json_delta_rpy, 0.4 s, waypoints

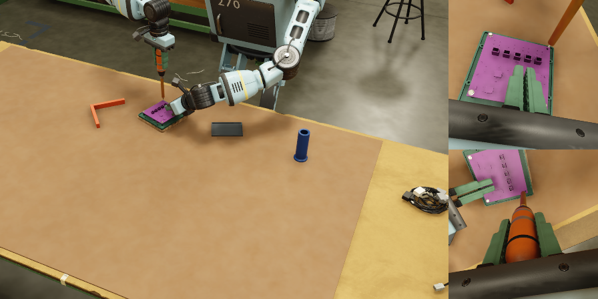R 427 -179 196, 0 0 -100, -32 -95 0, 31. L 483 -124 57, -25 -78 -57, -95 30 0, 3. Base. Camera 1856 671 1161, -71 -30 -64, -40 92 2

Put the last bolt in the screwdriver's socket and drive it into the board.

{"right": {"position": {"x": -3.1, "y": -4.1, "z": -4.1}, "rotation": {"roll": -0.1, "pitch": 0.1, "yaw": 0.0}, "grip": 0.00}, "left": {"position": {"x": -6.9, "y": -20.2, "z": -9.3}, "rotation": {"roll": -0.7, "pitch": 0.2, "yaw": 0.0}, "grip": 0.06}}
